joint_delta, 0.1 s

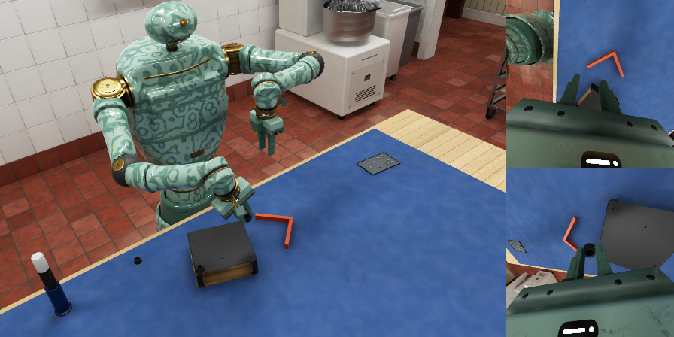R joints 77 19 -55 66 114 -111 -105, 601 -90 190, -2 39 -92, 0 -92 -39, 21. L joints 103 31 -84 106 135 -117 26, 455 102 268, 0 -2 -100, 100 1 0, 36. Torso joints 302. Base. Camera 1364 -575 1008, -67 46 -59, 59 81 -5

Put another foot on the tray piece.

R558393431302400468453480 L506496492500505494506500 B500500500
